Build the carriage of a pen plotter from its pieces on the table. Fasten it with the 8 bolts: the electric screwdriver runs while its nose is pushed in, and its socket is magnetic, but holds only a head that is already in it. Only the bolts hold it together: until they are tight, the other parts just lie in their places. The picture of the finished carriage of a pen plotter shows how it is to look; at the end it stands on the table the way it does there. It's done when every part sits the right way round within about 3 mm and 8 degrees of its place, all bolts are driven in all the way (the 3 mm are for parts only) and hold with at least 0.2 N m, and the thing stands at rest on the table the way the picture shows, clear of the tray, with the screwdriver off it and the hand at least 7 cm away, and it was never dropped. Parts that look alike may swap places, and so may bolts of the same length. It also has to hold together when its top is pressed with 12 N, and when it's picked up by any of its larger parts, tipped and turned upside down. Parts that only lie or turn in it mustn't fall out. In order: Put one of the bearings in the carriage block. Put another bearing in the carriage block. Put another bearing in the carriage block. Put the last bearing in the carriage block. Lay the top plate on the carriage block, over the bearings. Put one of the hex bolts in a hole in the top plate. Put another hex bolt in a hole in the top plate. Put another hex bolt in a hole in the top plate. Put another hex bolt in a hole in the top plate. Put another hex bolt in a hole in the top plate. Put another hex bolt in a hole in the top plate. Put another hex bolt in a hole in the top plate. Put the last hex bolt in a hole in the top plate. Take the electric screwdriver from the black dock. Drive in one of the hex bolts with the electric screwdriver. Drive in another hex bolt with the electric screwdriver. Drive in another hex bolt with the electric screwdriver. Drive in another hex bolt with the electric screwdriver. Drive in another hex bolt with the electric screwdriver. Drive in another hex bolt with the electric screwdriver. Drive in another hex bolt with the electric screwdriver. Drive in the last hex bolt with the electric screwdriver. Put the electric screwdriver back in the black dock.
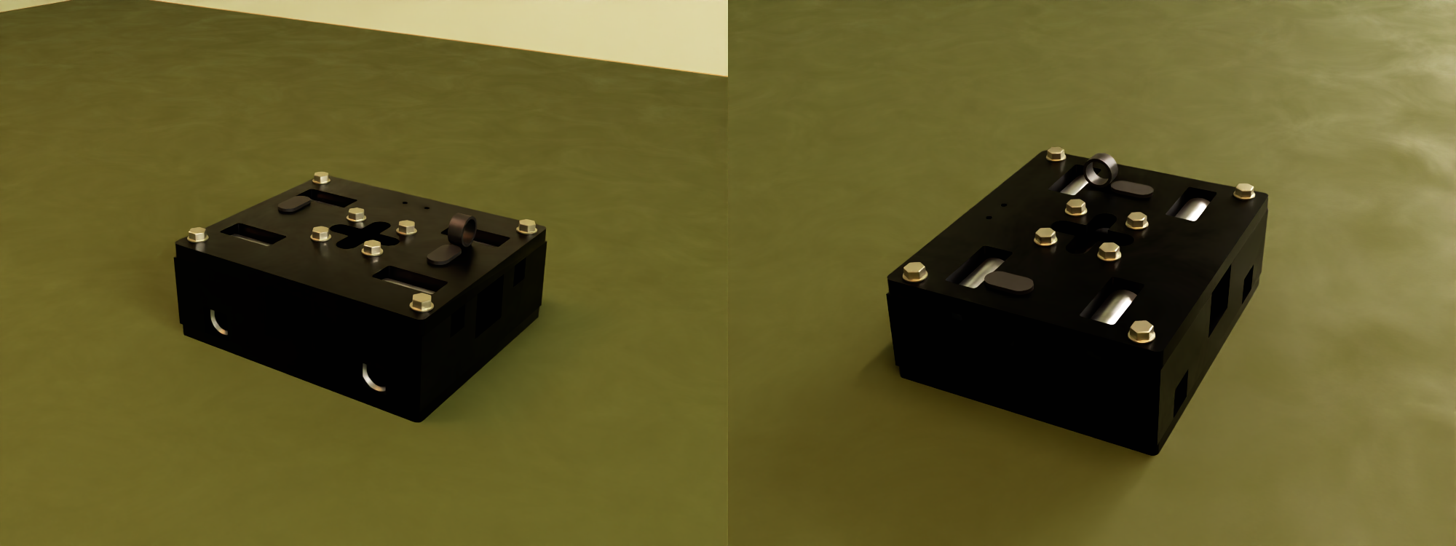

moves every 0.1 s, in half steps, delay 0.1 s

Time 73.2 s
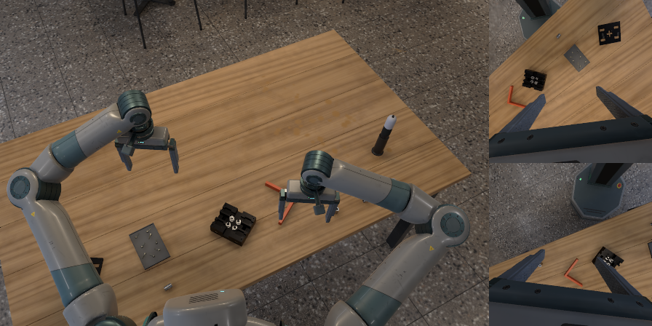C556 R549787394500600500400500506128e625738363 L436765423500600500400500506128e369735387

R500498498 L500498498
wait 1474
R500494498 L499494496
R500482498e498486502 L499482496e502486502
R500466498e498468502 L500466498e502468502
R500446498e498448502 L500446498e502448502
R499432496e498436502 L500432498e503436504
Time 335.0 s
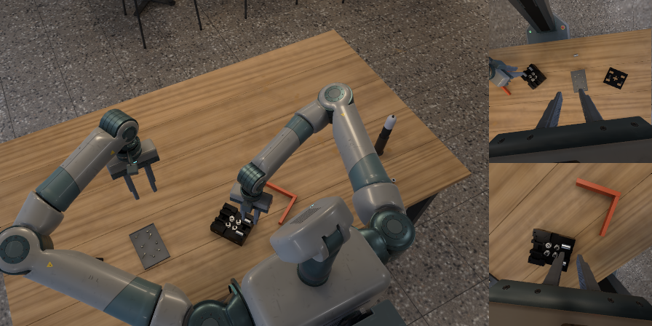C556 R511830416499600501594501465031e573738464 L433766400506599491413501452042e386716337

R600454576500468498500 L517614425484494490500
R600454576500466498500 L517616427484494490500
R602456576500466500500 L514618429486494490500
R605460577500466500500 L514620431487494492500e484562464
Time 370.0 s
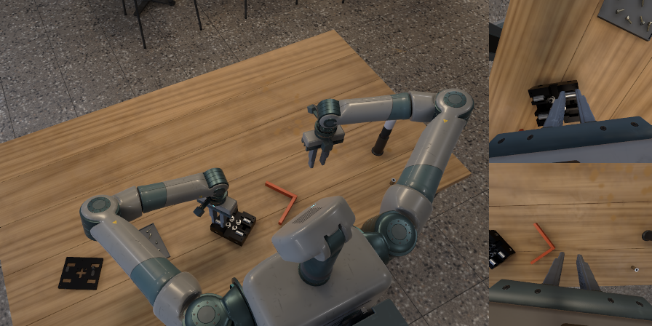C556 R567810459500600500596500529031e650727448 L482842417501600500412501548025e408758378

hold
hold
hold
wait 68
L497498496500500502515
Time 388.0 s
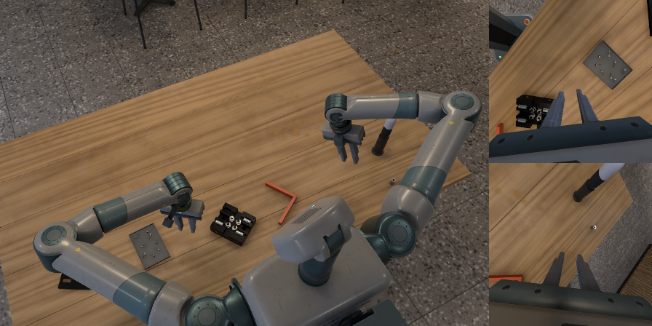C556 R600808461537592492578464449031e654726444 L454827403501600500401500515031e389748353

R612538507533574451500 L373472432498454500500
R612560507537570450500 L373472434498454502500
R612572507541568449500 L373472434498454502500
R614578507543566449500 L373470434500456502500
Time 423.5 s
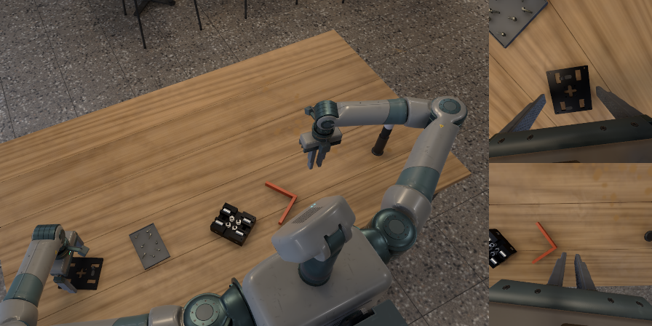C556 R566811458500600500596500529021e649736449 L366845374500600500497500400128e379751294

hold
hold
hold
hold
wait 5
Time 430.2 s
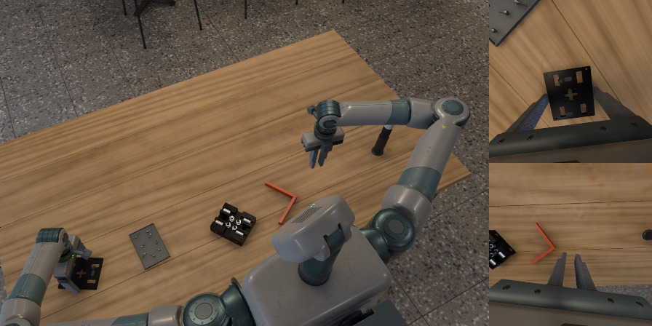C556 R567811458500600500596500528021e651736448 L366852374500600500497500400109e379753295

L502498500500500500490
L502498500500500500490
hold
hold
hold
hold
hold
L500498498
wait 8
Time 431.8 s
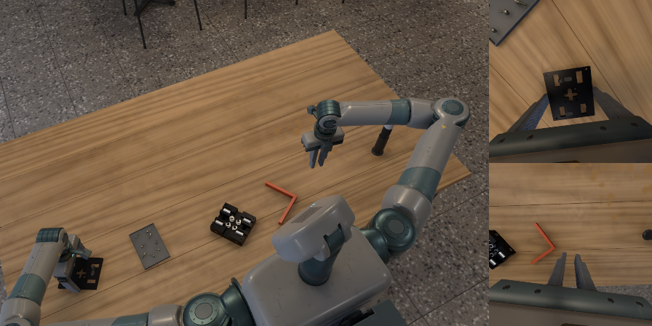C556 R567811458500600500596500528021e651736448 L366852374500600500497500400109e379753295

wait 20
L502496500
L502488500
L504476499
L504458499
L506442499
L512430500
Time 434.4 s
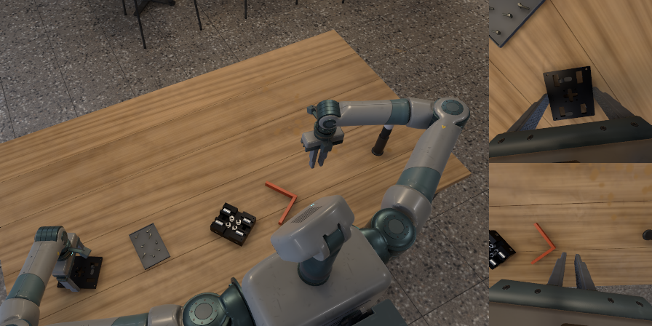C556 R567811458500600500596500528021e651736448 L366848374500600500497500400109e379752295

L525428504500502500500
L553436514500504500500
L581448526500508500500
L609464536500512500500
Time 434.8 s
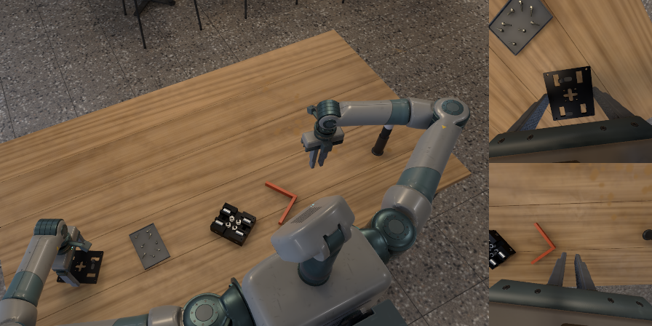C556 R567810458500600500596500528021e651736448 L371838375500600500496500400109e379749293

L626474544500514500500e496500551
L634482547500514498500
L636484546500514498500
L638482544500514498500
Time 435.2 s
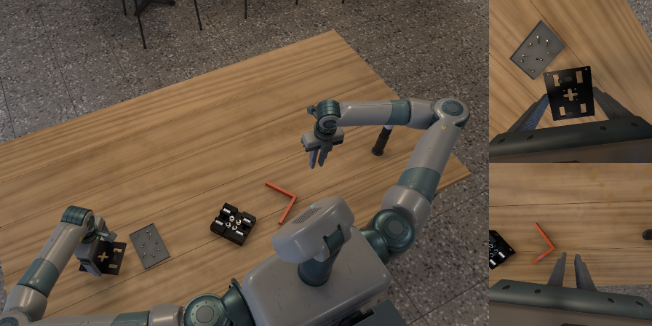C556 R567811458500600500596500528021e651737448 L391834382499600500489500401109e378749299

L640482544500516498500
L642482545500516500500
L642482545500516500500
L640482546500514500500e517508613
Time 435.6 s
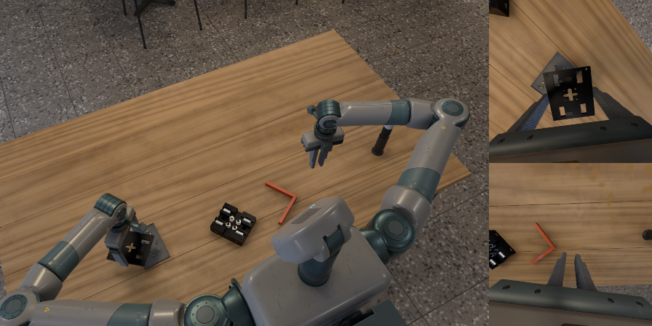C556 R567811458500600500596500528021e651737448 L413832390500600500480499402109e378751311

Re498502502 L640484544500514498500
L640490544500514498500
L638498546500516498500
L638500546500516500500
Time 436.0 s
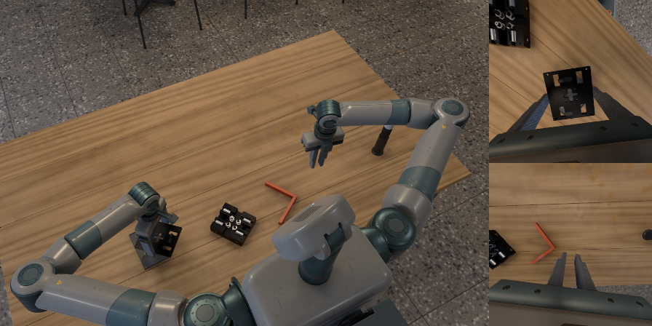C556 R567811458500600500596500528021e651736448 L435830397500600499473499404109e381752330

L636502546500514500500e554520631
L636504546502514500500
L639506548502514498500
L641506548502516498500
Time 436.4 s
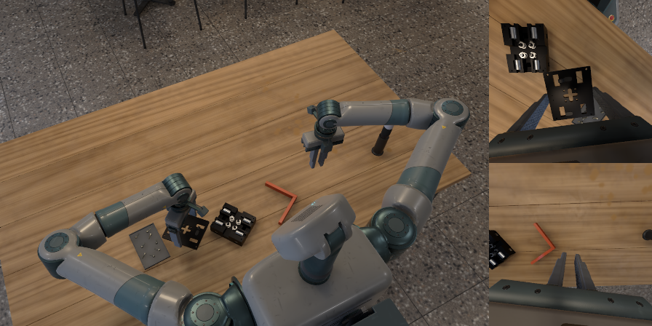C556 R567811458500600500596500528021e651737448 L457831405499600499465499406109e390756351

L641504548500516498500
L640504546500514500500e597516621
L634506543500514500500
L616514535502512500500
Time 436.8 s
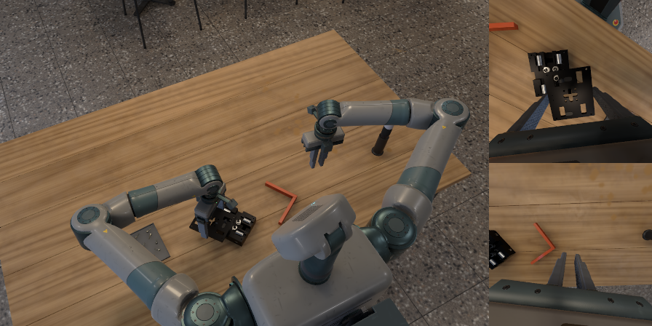C556 R567811458500600500596500528021e651737448 L480832414500600499457499410109e404760372

L589520527502510498500
L555528514
L527528506
L510524500
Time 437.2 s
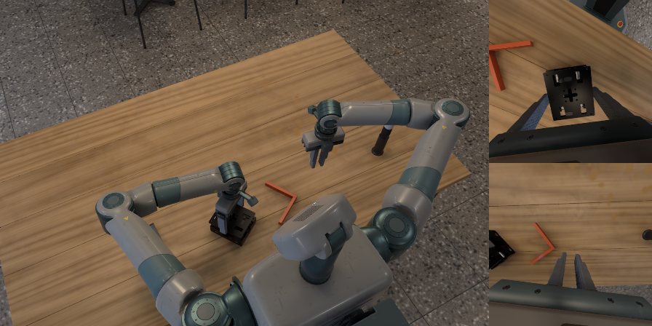C556 R567811459500600500596500528021e651737448 L494836418500600499453499412109e416763384

L502516500
hold
L500502498
hold
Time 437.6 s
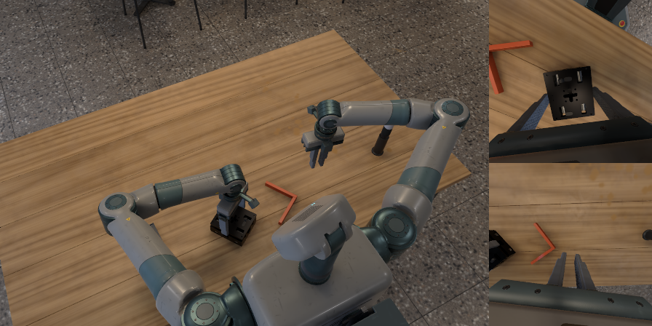C556 R567811458500600500596500528021e651737448 L495839418500600499452499412109e417765384

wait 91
L500498498
L497504496
L497510496502500502500
L497512496
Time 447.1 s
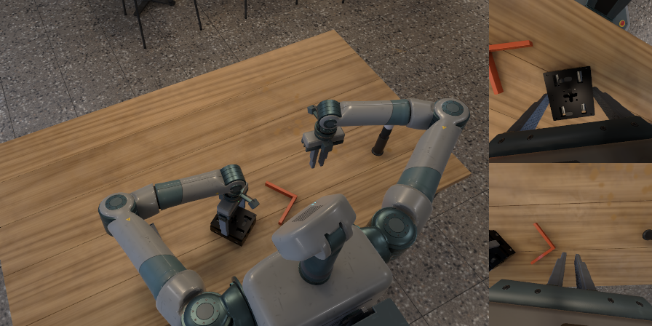C556 R567811458500600500596500528021e651737448 L495839418500600499452499412109e417765384

L499510496
L499506496
L499504496
L500504498
